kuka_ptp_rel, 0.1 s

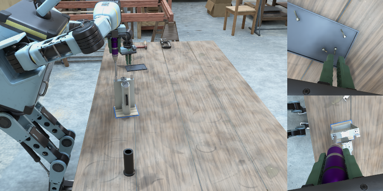R joints 135 20 -86 99 -70 97 -19, 439 -43 343, -1 0 -100, 99 17 0, 32. L joints 73 66 -56 81 -105 82 -60, 493 519 39, 1 0 -100, -94 -34 -1, 9. Torso joints 418. Base. Camera 533 -1383 831, 3 87 -49, 100 -4 -1

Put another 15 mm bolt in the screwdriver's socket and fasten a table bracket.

R: PTP_REL {A1 -0.13, A2 0.02, A3 -0.07, A4 0.09, A5 -0.13, A6 -0.11, A7 0.03}
R: GRIP(0.3)
L: GRIP(9.4)
